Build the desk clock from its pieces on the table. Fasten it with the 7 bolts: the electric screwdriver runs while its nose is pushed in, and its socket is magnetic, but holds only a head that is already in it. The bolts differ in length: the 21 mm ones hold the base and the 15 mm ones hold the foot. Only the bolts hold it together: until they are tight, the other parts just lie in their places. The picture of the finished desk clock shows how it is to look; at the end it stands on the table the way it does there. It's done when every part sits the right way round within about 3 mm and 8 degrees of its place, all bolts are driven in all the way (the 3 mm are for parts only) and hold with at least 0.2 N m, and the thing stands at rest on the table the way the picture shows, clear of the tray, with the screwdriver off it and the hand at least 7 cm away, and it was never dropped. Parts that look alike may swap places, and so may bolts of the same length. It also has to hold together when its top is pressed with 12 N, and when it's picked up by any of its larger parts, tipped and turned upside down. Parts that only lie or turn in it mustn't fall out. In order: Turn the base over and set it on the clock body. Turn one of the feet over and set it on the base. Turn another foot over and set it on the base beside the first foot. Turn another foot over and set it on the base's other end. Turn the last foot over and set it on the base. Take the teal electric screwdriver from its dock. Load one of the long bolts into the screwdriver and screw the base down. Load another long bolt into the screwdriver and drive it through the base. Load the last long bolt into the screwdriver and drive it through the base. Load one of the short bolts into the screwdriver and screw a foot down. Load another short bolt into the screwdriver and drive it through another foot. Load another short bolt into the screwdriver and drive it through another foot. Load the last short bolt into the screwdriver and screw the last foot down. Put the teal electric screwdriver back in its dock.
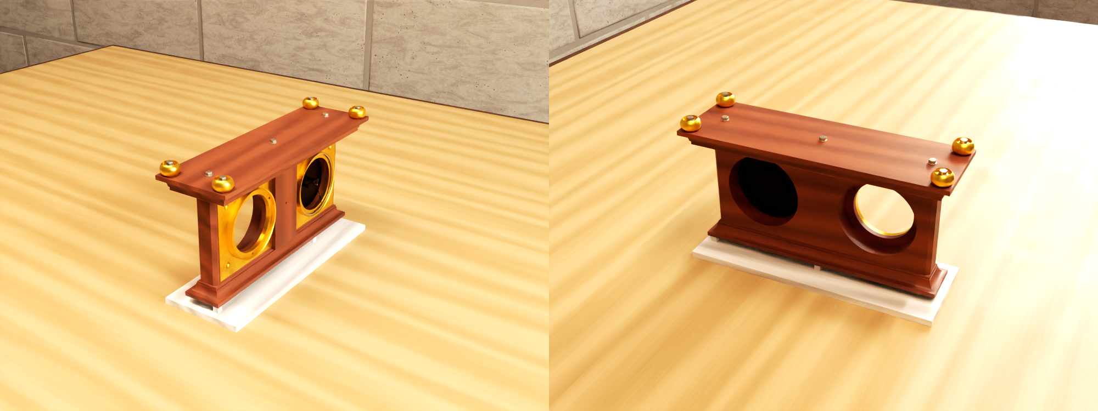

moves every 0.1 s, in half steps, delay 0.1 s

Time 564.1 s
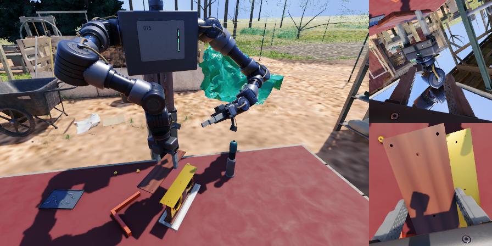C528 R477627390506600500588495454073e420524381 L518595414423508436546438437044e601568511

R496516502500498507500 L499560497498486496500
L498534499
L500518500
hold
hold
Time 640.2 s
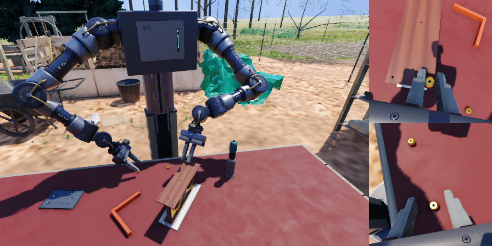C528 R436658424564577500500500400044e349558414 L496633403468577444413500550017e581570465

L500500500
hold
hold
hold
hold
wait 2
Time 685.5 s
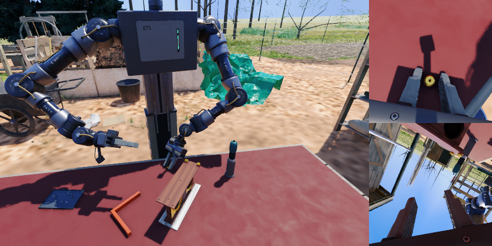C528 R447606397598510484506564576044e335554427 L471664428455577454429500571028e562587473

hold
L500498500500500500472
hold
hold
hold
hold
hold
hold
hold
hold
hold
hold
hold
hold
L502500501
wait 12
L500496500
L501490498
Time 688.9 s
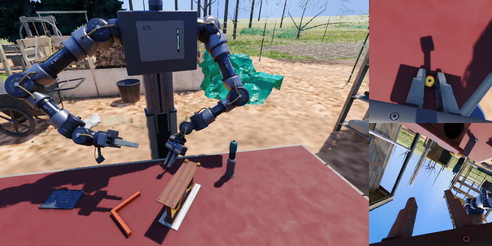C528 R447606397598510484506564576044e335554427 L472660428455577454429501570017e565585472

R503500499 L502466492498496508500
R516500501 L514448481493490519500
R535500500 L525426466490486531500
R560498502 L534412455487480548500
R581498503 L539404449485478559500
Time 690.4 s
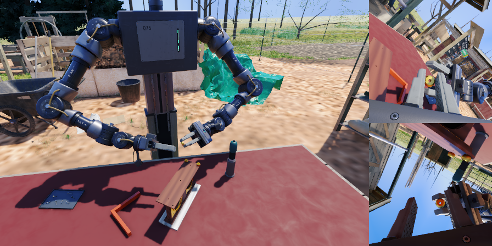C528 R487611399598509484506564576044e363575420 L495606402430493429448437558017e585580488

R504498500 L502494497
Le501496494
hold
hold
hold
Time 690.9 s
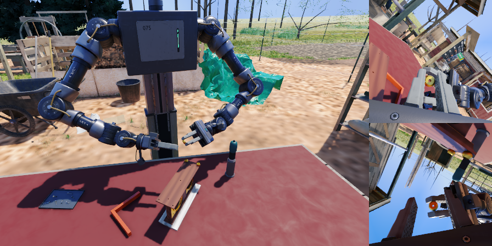C528 R488611400598510484506564576044e364576420 L495605401430492429449436558017e585579487

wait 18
R500500500500500500484
R506498501
R515494502
R525490506
R529486506
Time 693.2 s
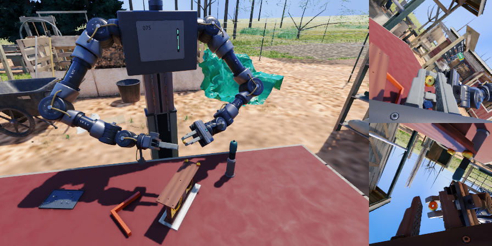C528 R489611400598510484506564576028e366576420 L495605401430492429449436558017e585579487

R528486508
R522488506
R515492507
R510494504
hold
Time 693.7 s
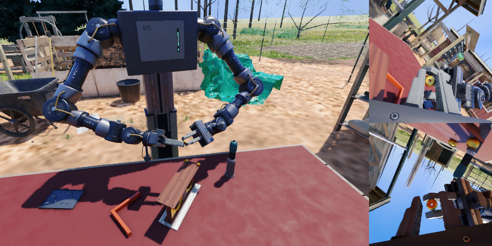C528 R495608401598510484506564576028e369577419 L495605402430492429449436558017e585579487

hold
hold
R500500500500500500472
hold
hold
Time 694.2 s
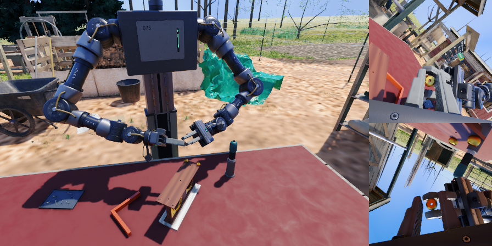C528 R495608401598510484506564576017e369578419 L495605401430492429449436558017e585579487

hold
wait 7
L499500502500500500515
hold
hold
hold
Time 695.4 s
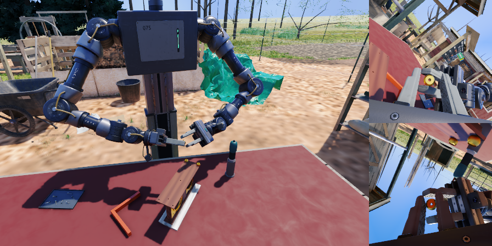C528 R495608401598510484506564576017e369577419 L495605402430492429449436558032e585579487

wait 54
L504498500
R496502500 L508496502
R489504498 L514494504
R485506498 L519490507
R482506496 L525486509
R483508494 L527484510
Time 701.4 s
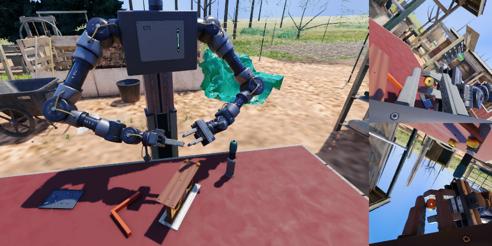C528 R493609401598510484506564576017e367577420 L498604403430492429449436558032e589577489

R483510494 L526488511
R483510494497502501500 L527494514499500497500
R477512484485504509500e486486492 L519514523501502487512
R472516469469506521500 L509544536502504473500
R470518453453506534500 L497576547504508455500
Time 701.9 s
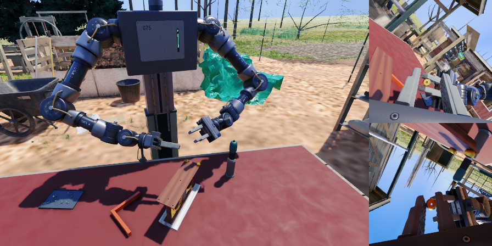C528 R488611398598512482505569572017e364574419 L504604407429496430446439558032e594573493

R470520446438506547500 L489598552504514439500
R471518440430504556500 L484608553505520428500
R474518439429500562500 L482614557504528420500e508476460
R476516443434494565500 L482612559506534422500
R478516444436490566500 L484610561507538424500
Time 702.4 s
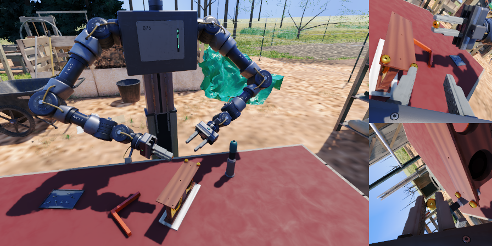C528 R482616385586538466470591527017e363566411 L501628420428538442431472567044e596568487

R477516446439486568500e525462452 L487608560509538433500
R477516446443482573500 L489606559509538440500
R476514443449478575500 L492592547509532454500e464506445
R477516441453474577500 L495574532507524469500
R476518440457472577500 L498548515503512483500
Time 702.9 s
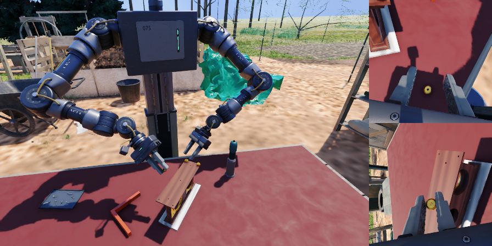C528 R476619371562563452423560479017e371556399 L498653433442574464447499585044e589570475

R475524442462470577500 L500526507
R477528450471472569500 L501510503501502498500
R484534462481478554500
R489530477491486534500
R495520490497494517500
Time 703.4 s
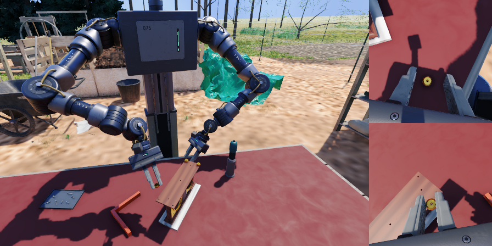C528 R471626359535576445413504451017e384550391 L498658434445577468450501587044e587571474

R498508499
R501504503
hold
hold
hold
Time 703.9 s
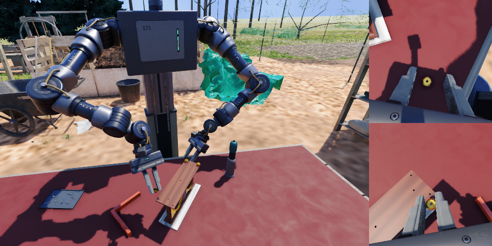C528 R471628359532577445414500450017e385550391 L498658434445577468450501587044e587571474

hold
hold
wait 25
R502500497
R504502493
R508502491
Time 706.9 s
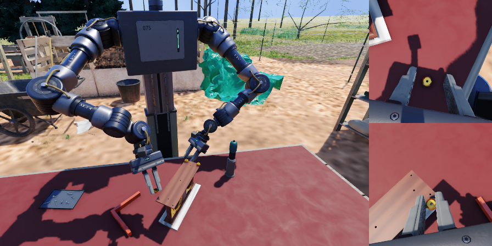C528 R471628358532577445414500450017e386550390 L498658434445577468450501587044e587571474

R508504491
R508504491
R506504490
R506502490
R506502490
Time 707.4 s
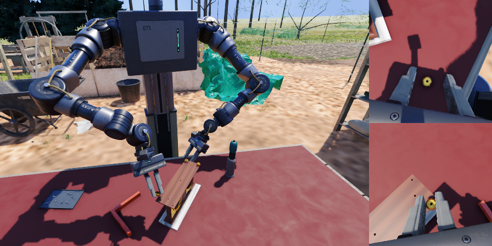C528 R473629356532577445414500450017e388551390 L498658434445577468450501587044e587571474

R507504493
R504508493
R503510495
R501510498
R500508500
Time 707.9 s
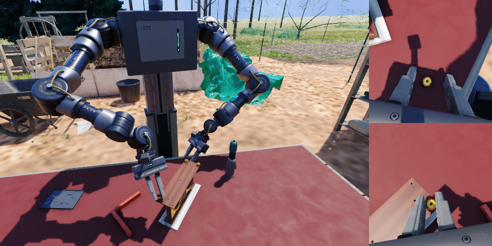C528 R474631354532577445414500450017e390551390 L498658434445577468450501587044e587571474

R500508500
R500506500
R502506501
R501504503
R501506503
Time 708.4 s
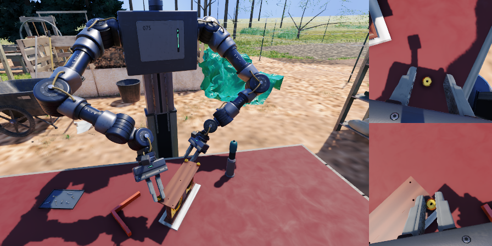C528 R474633354532577445414500450017e390552391 L498658434445577468450501587044e587571474

R500506500
R500500500
hold
hold
hold
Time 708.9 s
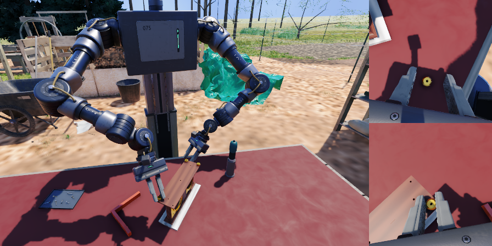C528 R474633354532577445414500450017e390552391 L498658434445577468450501587044e587571474

hold
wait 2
R500500500500500500514
R500500500500500500508
hold
hold
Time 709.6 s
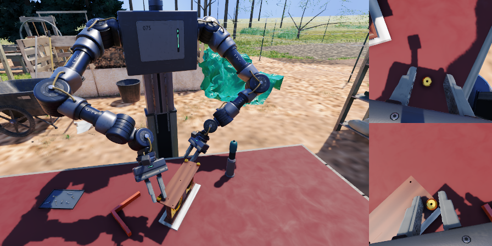C528 R474633354532577445414500450031e390552391 L498658434445577468450501587044e587571474

hold
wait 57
L500502500500500500484
L498506499
L498510499
L498512499
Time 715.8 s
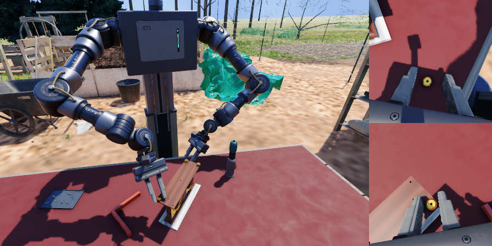C528 R474633354532577445414500450025e390552391 L498658434445577468450500587028e587571474

L500512500
L498512499
L498512499
L498512499
L500512500
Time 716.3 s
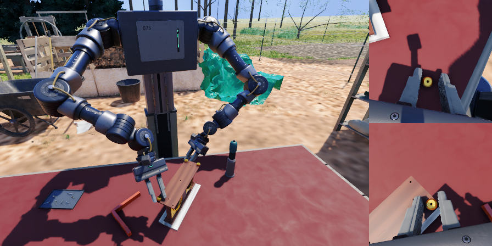C528 R474633354532577445414500450025e390552391 L497662434445577468450501587028e585573474

L500510500
L500510500
L498508499
L498506499
L500506500
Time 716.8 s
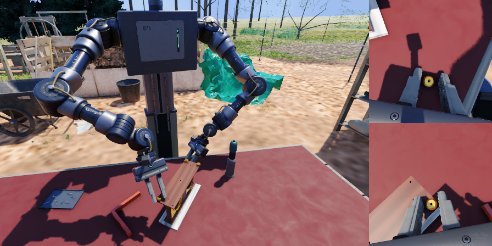C528 R474633354532577445414500450025e390552391 L497664433445577468450501587028e584574474

L502506501
L502506501
L500500500
hold
hold
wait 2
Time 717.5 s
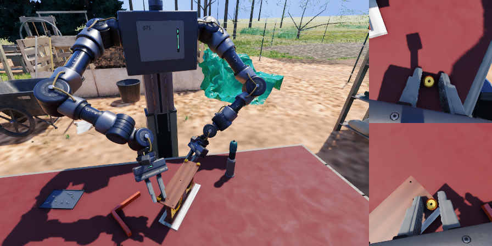C528 R474633354532577445414500450025e390552391 L497664433445577468450500587028e584574474

hold
hold
hold
L503498499500500500472
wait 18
R500498500
R500494500 L498496499
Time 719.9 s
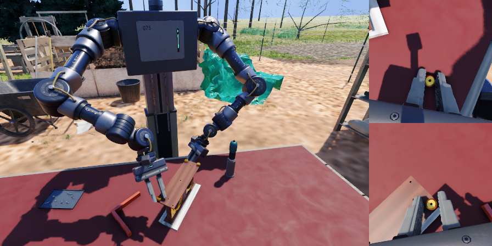C528 R474633354532577445414500450025e390552391 L497664433445577468450500587016e584574474

R500488500 L498490499
R500484500 L500484500
R500480500 L500482500
R500478500 L500480500
R501476503500502496519 L498478499
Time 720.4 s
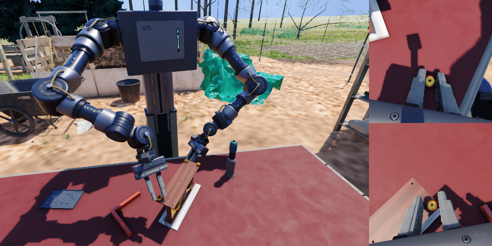C528 R474629354532577445414500450025e389550390 L497661433445577468450501587016e586572474

R502474513505508484500 L499474497500498504500
R506472529512516465500 L499466490498492511500
R510474553524526442500 L498448477496484518500
R513476567533532424500 L494430464495476532500
R514478569540532416500 L494412449492468547500
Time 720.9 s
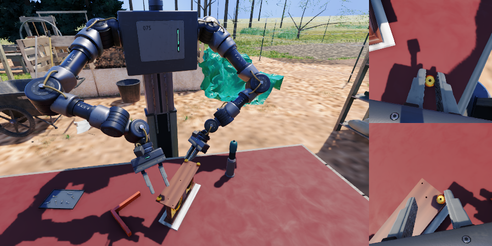C528 R475623361546572448412529463044e377555395 L497652430441571462444497583016e590570477

R514480565547530416500 L493402442491462560500
R513482562553526418500e441542558 L493398439492462570500
R513484562559522419500 L495394436493464576500
R512488561563518421500 L497394437494468578500
R511488563568514424500 L498396438495474577500
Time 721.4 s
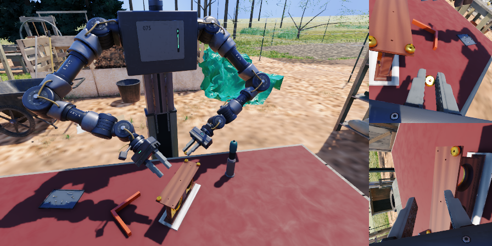C528 R479619377577550460449586507044e363565409 L495628416427533440431466565016e591574488

R509488566572508429500 L496404441494480571500e469532512
R513484571574502433500 L499412445496486561500
R519480575576496437500 L502430459497492543500
R526478572569492446500e508532533 L503450472498496527500
R532476555551492463500 L502472485499498513500
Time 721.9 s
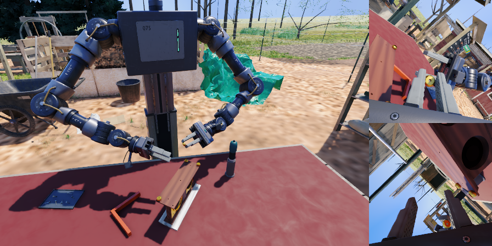C528 R481616392595522476496581558044e360573419 L495609404429497430446439558016e586579489

R532478532530494478500 L501488494
R524486515 L499496497499500502500
R513494506
hold
R502498501500500500500
